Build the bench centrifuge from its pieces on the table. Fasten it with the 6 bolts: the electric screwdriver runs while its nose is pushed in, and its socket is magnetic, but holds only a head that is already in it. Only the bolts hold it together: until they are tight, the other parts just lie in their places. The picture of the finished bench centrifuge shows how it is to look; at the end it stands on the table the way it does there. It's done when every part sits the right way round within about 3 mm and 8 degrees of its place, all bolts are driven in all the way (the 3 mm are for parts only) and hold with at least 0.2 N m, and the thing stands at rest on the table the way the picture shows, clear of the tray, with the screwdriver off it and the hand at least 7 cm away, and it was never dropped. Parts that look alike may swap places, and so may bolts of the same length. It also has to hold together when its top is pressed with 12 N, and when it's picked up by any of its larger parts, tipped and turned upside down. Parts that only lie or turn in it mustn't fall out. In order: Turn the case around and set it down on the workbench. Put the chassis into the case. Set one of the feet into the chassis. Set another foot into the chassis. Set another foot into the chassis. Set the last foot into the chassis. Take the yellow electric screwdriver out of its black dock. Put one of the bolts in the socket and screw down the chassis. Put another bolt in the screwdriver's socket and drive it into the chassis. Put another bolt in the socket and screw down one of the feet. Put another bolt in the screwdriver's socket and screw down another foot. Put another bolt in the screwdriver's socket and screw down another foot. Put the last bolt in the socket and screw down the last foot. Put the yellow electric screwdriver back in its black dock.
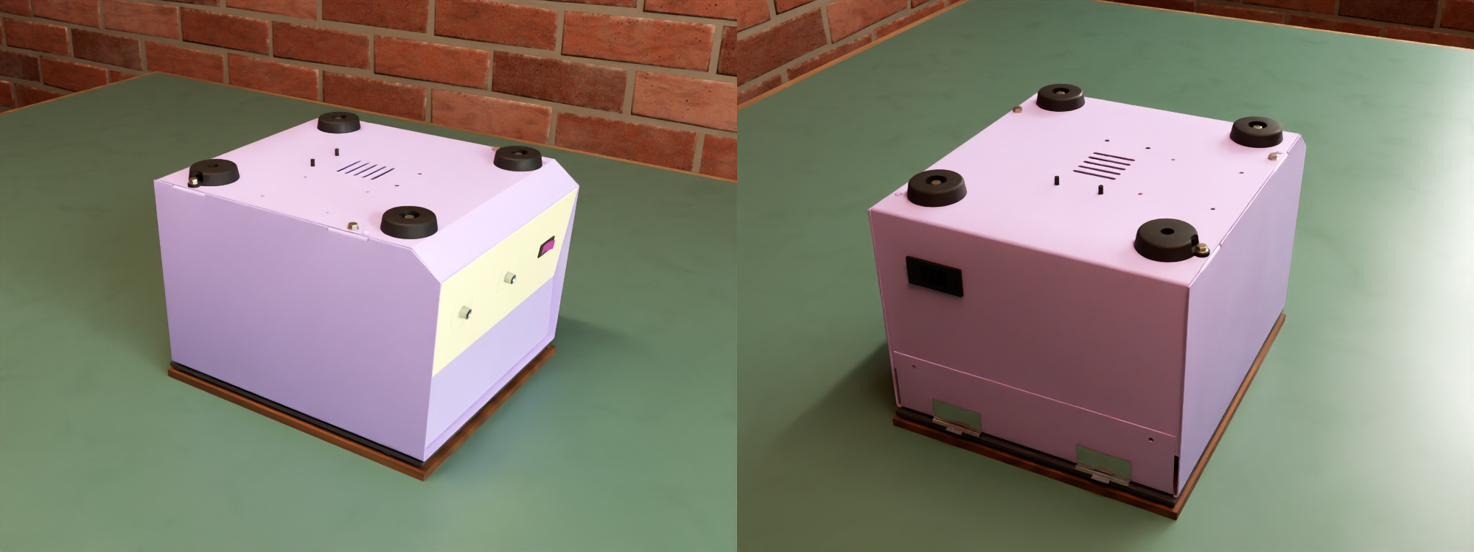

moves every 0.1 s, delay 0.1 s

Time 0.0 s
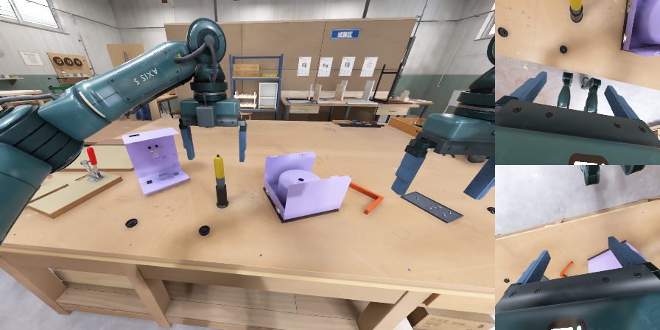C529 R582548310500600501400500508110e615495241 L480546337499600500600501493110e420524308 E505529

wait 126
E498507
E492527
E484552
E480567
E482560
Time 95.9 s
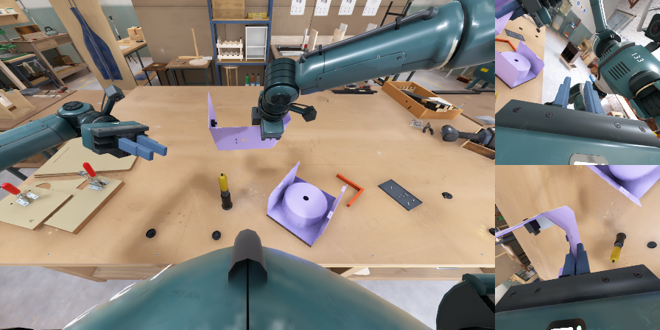C546 R510576356495587550505550413001e580503300 L455561314592512462471454416025e373550266 E500546

R499494497490512501500e486498505 L503513499491493494500
R499494496490513501500 L503514499491493494500e502526486
R498493496491513501500 L502514499491493494500e503527485
R498493495491513501500 L502515499490492494500e503525484
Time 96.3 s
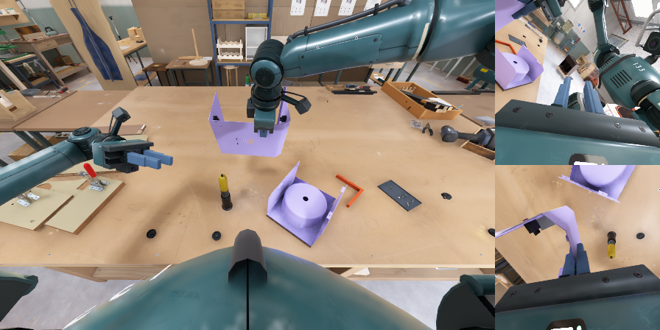C546 R510576355503595532487532406001e574504302 L456568314596499471475445420025e373561261 E500546

R497492495491512502500 L502514500490492494500e503520484
R496493494491512503500 L502515500491493495500e503519485
R496494495491513503500 L502514500491493495500e504519485
R496493495491513504500 L502514501491492495500e504518484
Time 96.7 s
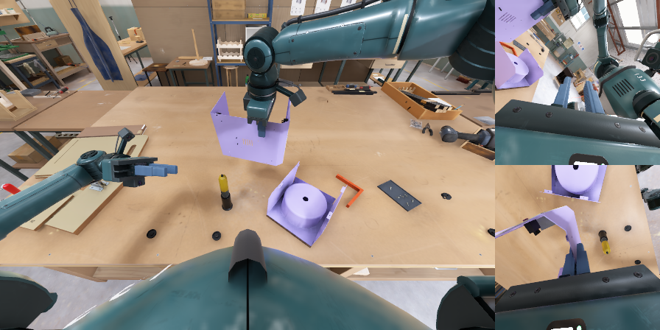C546 R509574353505599514469515406001e569506304 L457574314598488483479436426025e374570254 E500546

R496493495491513504500 L502514502491492496500e505517484
R496493495491513504500 L503515501491492496500e505516484
R495493496491513505500 L502515501490492496500e505515483
R495493495491513506500 L501515501490492496500
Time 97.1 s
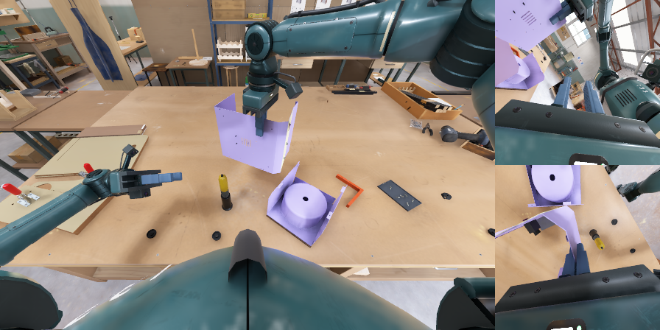C546 R507573351500600497450497413001e567509306 L458581315598480497483427433025e376578248 E500546

R495493495491514506500 L501514501491491496500e506513482
R495493496492514506500 L501514500491491496500
R494493496492513506500 L501515501491492497500e507512482
R493493496492513506500 L501515501491492497500e509514482
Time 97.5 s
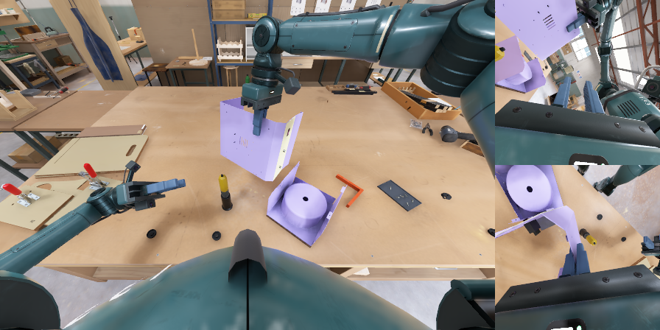C546 R505571349489598483434480427001e567512307 L458587315596475512487420442025e378583240 E500546

R493494495492514507500 L501516502491491497500e510515480
R494494496493514507500 L501516501490491498500e511514480
R494493496494513508500 L501516501490491498500e512514479
R493493496494513509500 L500516502491491498500e513514480
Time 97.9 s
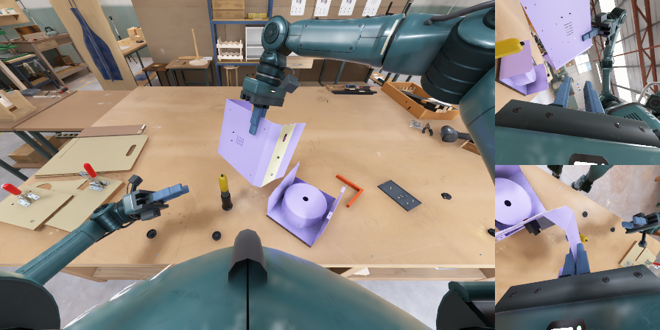C546 R503570347474593475424464446001e570515307 L459594316593475528490412453025e383589232 E500546

R493494496494514509500 L500516502491491498500e515514480
R493494497494514509500 L500516502491491498500e515512480
R492494498494514510500 L500517502491491498500e516511480
R493494498495514510500e519514498 L499517502491491499500e516510481
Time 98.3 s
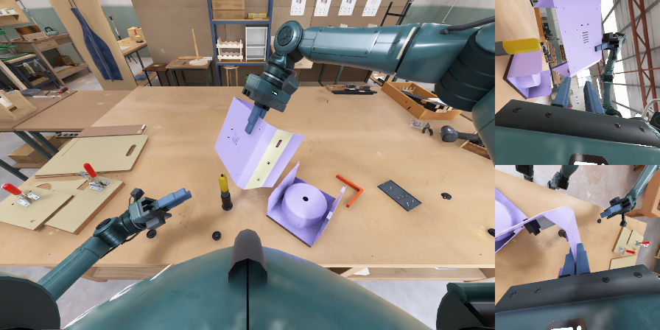C546 R500568346456586474421449466001e576517307 L458601317587477544493407464025e389595224 E500546

R493494497496514510500 L499517501490491499500e517510480
R494494497497514510500 L499517501490491499500e517509481
R493494497497514511500 L499517502491491500500e517508483
R493494498497514511500 L499517502491491500500e517507484
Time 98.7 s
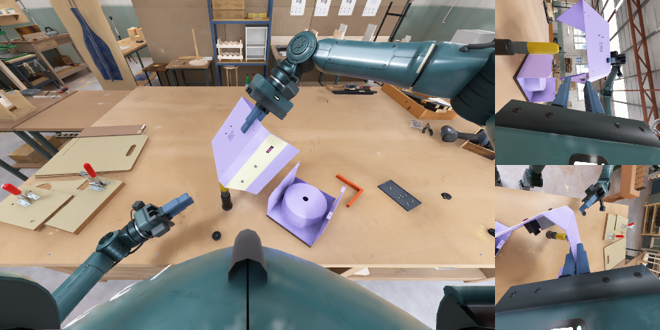C546 R496567345438576480425436487001e585522305 L458608318580483558496403477025e396599215 E500546

R493494499497514511500 L499517502491490500500e517506484
R493494500498514511500 L499516501491491500500
R494494500499514511500 L499515501492492500500
R494495499500514511500 L499514501493493500500
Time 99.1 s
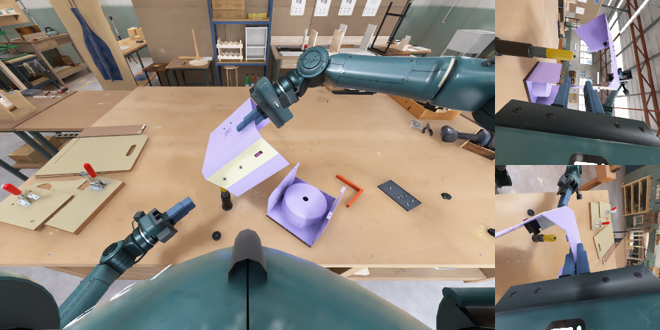C546 R493566345424564493435424505001e593525302 L457616319571491570498401489025e402601209 E500546

R495495499501514511500 L499511500494494500500
R495496499501513511500 L499509500496496500500
R495496500502514511500 L499507500497497500500
R495496500502514511500 L499506500497497500500
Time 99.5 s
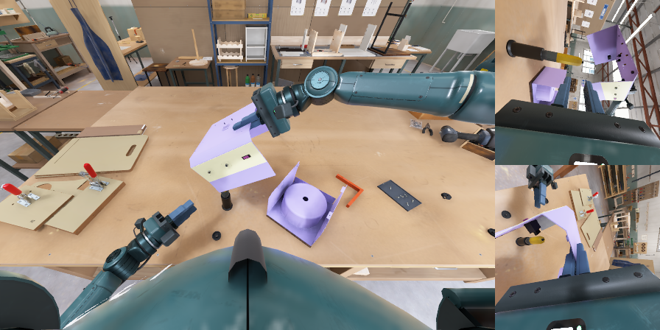C546 R491565345415552511450415516000e600527299 L457620319566497575499400497025e404601207 E500546

R495495501503514512500 L500504500498498500500
R495495501504514511500 L500502500499499501500
R495496500505514511500 L500501500499499501500
R495495499506513511500
